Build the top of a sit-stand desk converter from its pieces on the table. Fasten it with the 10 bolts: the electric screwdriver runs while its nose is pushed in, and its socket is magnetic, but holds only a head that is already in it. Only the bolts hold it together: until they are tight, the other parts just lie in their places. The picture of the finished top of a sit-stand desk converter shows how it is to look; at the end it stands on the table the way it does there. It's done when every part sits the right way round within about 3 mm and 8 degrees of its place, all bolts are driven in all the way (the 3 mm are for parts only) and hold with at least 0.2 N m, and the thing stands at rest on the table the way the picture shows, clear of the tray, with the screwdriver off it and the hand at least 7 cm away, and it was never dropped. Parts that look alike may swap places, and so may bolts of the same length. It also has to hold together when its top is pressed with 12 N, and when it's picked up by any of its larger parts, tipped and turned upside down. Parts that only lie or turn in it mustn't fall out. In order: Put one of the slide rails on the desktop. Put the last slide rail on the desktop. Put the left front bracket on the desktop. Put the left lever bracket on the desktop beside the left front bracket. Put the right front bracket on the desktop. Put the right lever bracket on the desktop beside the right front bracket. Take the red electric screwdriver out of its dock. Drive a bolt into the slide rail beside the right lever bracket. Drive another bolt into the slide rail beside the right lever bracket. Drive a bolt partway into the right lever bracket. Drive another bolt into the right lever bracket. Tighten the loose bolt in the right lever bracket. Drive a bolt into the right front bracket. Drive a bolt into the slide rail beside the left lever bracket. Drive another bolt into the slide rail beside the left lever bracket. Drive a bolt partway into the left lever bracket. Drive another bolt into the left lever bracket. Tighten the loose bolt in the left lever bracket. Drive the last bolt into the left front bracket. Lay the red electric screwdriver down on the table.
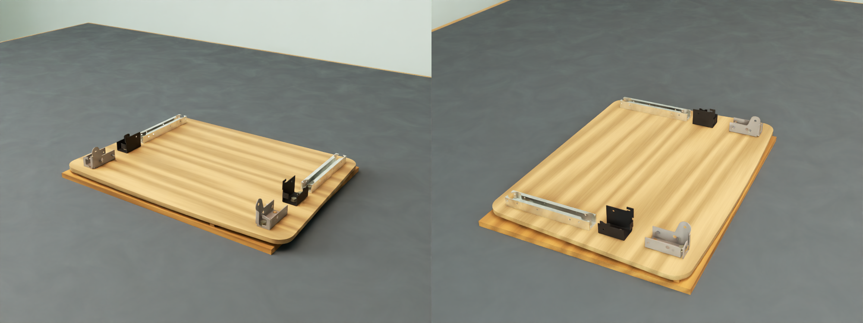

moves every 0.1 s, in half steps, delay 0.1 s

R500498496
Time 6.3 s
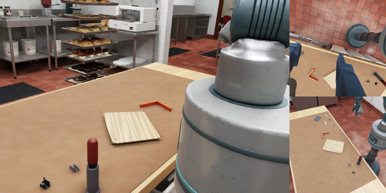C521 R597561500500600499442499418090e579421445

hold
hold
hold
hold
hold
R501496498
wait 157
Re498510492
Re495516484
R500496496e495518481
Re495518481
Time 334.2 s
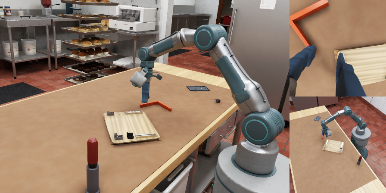C521 R509635579500599487486487402060e570536523

R596492554504524497500
R597494552504524497500
R598494550504526497500
R595494548504524497500
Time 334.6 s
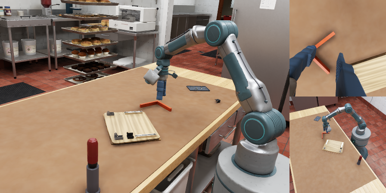C521 R530634590499599489468489406060e581531526

R588492547505522498500
R588494547504522497500
R590494548504524497500
R594494550505524496500
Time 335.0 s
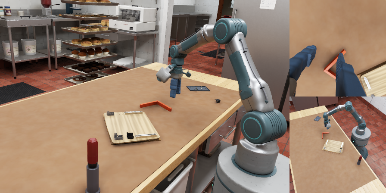C521 R549633601498600492452492413060e590529528

R596492549505524496500
R597494547504524497500
R597498547504524497500
R596496549504524497500
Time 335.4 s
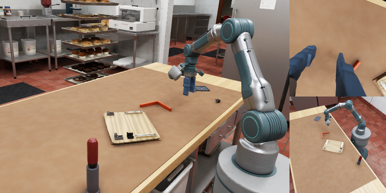C521 R570632611498600494437494423060e599528532

R596494549505524496500
R596492549505524496500
R595492551504524497500
R595492551504522497500
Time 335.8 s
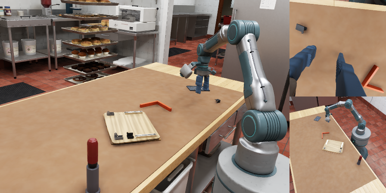C521 R590632622499600497424497435060e607530536

R595494548504522497500
R577494538502520497500
R556492527502514497500
R529494514
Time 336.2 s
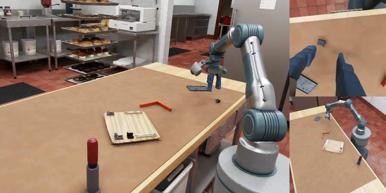C521 R608631632500600498415499448060e615534542

R511496504503502499500
hold
hold
hold
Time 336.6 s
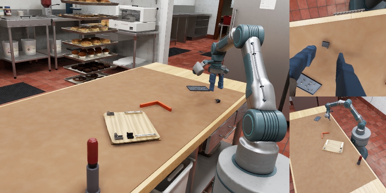C521 R611631633500600499414500449060e616535543

hold
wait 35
R504496497498494499500
R508498498497484498500
R513502498495470497500
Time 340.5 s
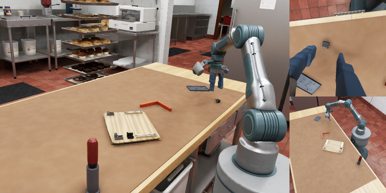C521 R611631633501600498416500446060e616535543

R519504495491458495500
R522504494489446496500
R524504493487440495500
R525504491486440497500
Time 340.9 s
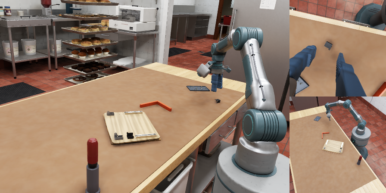C521 R615632633505600492438497421060e617538546

R524504493485442498500
R524504493485442498500
R524504493482442499500
R526502494481442501500
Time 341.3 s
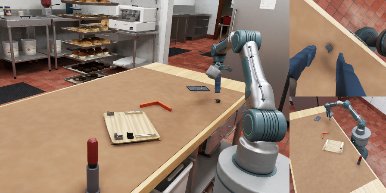C521 R620633631511598484478487403060e617541550

R526504494481444501500
R524504493480444503500
R523504492479444504500
R524504493479446504500
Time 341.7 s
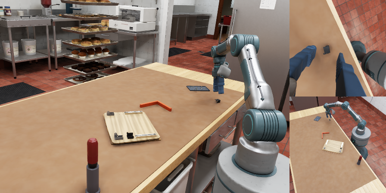C521 R626635631517596475519472406060e618546554

R524506493481450505500
R519506495485462506500
R513506493489476503500
R506502497495486502500
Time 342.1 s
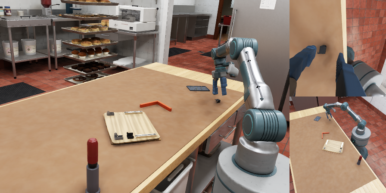C521 R630636630521593469549463421060e619551557

hold
hold
hold
hold
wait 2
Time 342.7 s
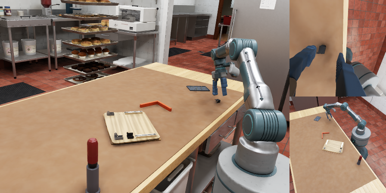C521 R630637630522592469553462424060e619552558

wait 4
R500500496
R500512496
R499522497
R499530497
R500530496
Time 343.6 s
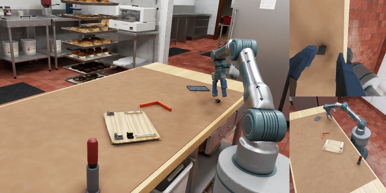C521 R630639630522592469553462424060e619553558

R501526494
R504516493
R506500490
R507488488
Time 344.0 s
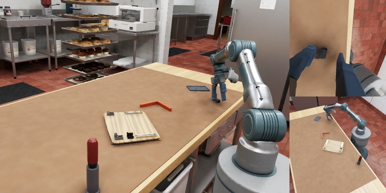C521 R631645629522592468553462424060e619554559

R507484488
R508484490
R509484489
R508484486
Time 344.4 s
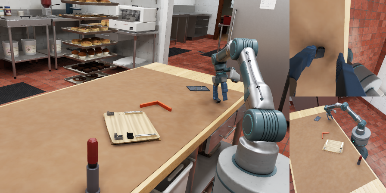C521 R632643627522592469553462424060e619551557

R508484486
R508486486
R508486486
R506484490
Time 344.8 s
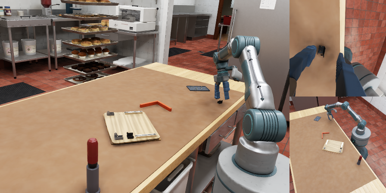C521 R634640624522592469553462424060e620547554

R502480497
R498478499
R497484501
hold
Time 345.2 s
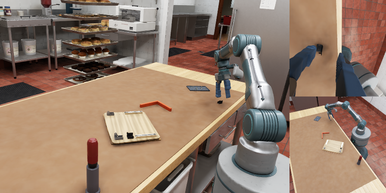C521 R634637624522592469553462424060e620546554

hold
hold
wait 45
R501496498501502498465
R498494499504510497500
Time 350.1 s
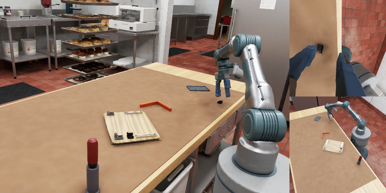C521 R634637624522592469553462424060e620546554

R497494501508522498500
R496494503513538493500
R497494505517550491500
R494496506518554492500
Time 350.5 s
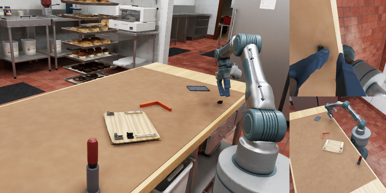C521 R633636625520593470538465415025e621546553

R495498504518556492500
R495498504517558494500
R494498506517560494500
R494496506517562494500
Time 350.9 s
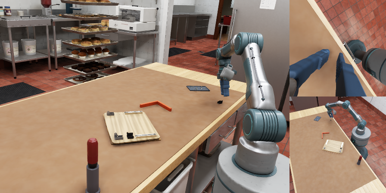C521 R632636626515596475498475403025e621544552

R494496506516562495500
R493496508516562495500
R493498508515564497500
R493496505514564499500
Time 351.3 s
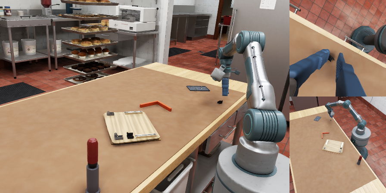C521 R631636628510598482453488412025e622542550

R494496506514562499500
R494496506513558498500
R494498506512558500500
R496496507511562501500
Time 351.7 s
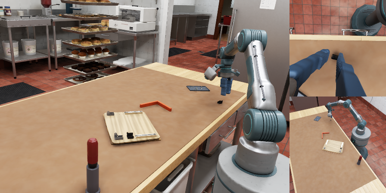C521 R630636630506599488419497442025e623540548

R496496507511564501500
R493496508511564504500
R493496508511564504500
R496496507509566505500
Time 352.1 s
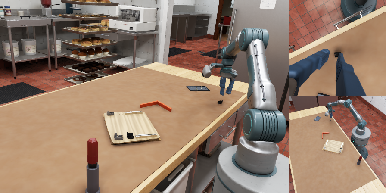C521 R628636632501600494401500485025e624538546

R494498506509566505500
R494498506508566507500
R493496508508566507500
R495496509507566508500
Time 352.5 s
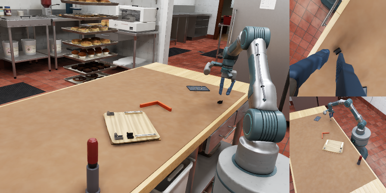C521 R627636634496600501406496534025e625536545

R493496508507562508500
R495500504505554507500
R495508504503542506500
R498522503502528505500
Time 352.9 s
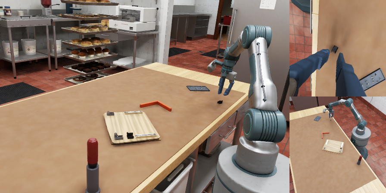C521 R626637636493599508431490571025e625535543

R498530499501514503500
R501526498
R499516497
R501506498
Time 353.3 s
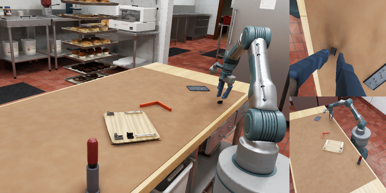C521 R625642637492599509442488580025e625536545

hold
hold
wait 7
R502500497
R502504497
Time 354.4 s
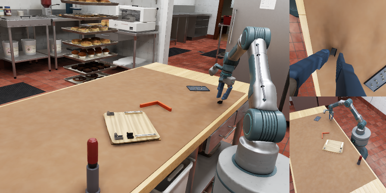C521 R625644637492599510441488580025e625537545

R502506497
R502506497
R501508498
R501508498
